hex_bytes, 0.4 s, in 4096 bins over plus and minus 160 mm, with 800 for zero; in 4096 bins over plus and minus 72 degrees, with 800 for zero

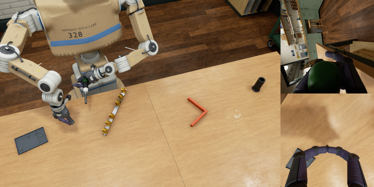R -365 1058 585, 0 100 0, 90 0 -43, 0, tips 0 -7 129, 0 6 129. L -363 1063 832, -89 43 -14, 42 90 6, 0, tips 0 2 140, 0 19 69. Base. Camera 1131, 1 81 59, 100 -1 0

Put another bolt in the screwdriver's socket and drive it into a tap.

AB7AF57307FF80453DFF28008008008008008008008027FC800800800FFF800800800800800800800800800
